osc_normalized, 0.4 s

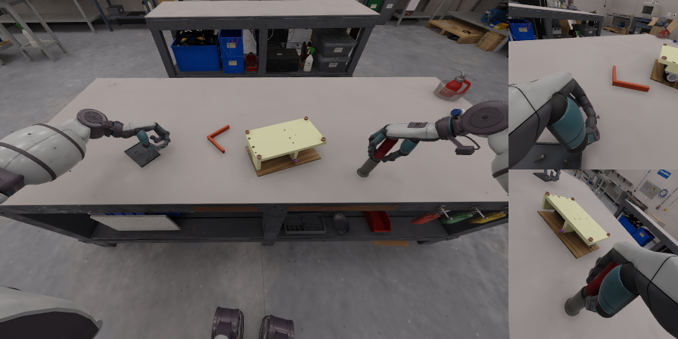R 694 -394 121, 3 6 -100, 60 79 6, 24, tips 21 35 153, 34 79 155, 9 79 154. L 691 483 35, -17 -59 -79, -97 26 1, 0, tips 24 -49 133, 28 -64 135, 9 -55 82. Base. Head 8 54. Camera 215 11 598, 58 8 -81, 14 -99 0

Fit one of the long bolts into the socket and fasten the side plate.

[0.000, 0.000, 0.000, 0.000, 0.000, 0.000, 0.85, 0.000, 0.000, 0.000, 0.000, 0.000, 0.000, 0.000, 0.000, 0.000, -0.007, -0.175, -0.002, -0.230, 0.065, 0.303, 1.00, 0.000, 0.000, 0.000, 0.000, 0.000, 0.000, 0.000, 0.000, 0.000, 0.000, 0.000, 0.000, 0.000, 0.000]
